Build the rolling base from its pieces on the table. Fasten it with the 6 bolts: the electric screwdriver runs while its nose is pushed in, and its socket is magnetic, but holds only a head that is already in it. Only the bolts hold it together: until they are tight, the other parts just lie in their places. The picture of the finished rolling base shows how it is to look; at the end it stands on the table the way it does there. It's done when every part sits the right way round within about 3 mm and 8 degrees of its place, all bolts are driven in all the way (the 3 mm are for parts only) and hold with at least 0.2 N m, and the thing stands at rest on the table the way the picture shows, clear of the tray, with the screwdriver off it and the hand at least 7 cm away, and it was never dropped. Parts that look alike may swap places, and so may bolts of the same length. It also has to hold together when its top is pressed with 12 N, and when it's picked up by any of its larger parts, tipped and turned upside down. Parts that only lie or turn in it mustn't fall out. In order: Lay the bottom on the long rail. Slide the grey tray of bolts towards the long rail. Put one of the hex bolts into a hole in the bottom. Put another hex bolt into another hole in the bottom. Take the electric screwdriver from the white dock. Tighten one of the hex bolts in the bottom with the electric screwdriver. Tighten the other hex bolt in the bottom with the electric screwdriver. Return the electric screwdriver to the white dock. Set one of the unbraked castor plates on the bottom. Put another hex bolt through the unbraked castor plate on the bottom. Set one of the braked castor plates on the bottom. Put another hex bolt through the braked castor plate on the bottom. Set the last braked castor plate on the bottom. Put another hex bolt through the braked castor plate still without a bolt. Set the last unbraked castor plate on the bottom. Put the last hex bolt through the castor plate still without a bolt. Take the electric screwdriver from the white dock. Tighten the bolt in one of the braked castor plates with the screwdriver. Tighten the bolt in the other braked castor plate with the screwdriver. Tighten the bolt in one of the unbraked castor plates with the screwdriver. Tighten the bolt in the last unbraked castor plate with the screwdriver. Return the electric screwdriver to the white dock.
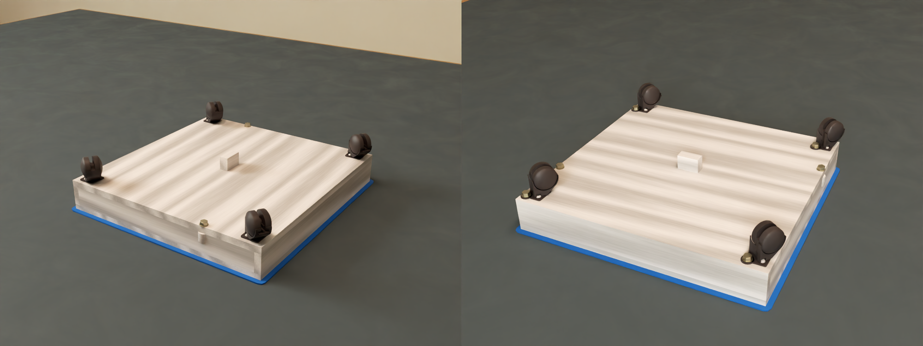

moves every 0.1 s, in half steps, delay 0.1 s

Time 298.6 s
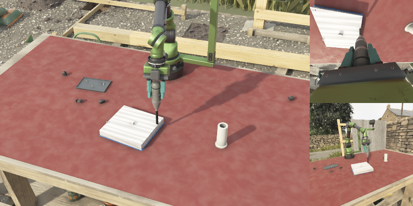C536 R498733578496598479599500483040e507650662

hold
hold
hold
hold
hold
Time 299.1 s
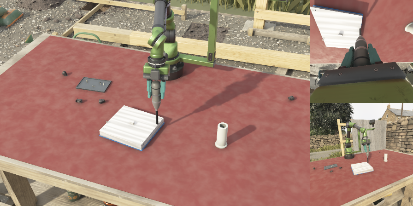C536 R498733578496598479599500483040e507650662

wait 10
R500504500
R500508500
R500510500
hold
R500508500
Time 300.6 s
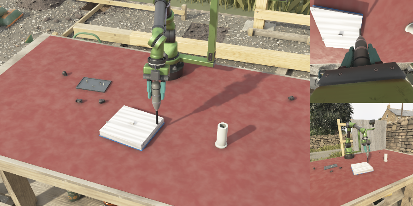C536 R498734578496598479599500484040e507650662

R500510500
hold
R500510500
hold
R500510500
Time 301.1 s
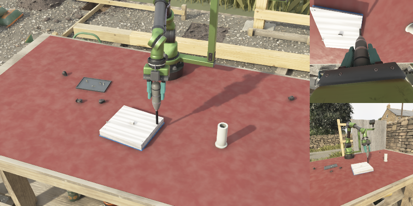C536 R498734578496598479599500484040e507650662

R498512500
hold
hold
R500512502
hold
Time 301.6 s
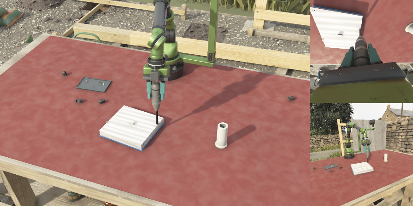C536 R498734578497598479599500484040e507650662

hold
hold
hold
hold
hold
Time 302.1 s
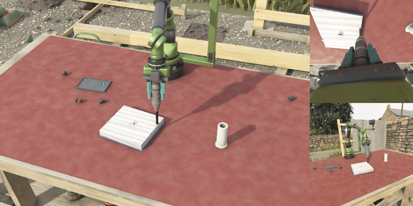C536 R498734578497598479599500484040e507650662

hold
hold
R500512500
hold
R500514500
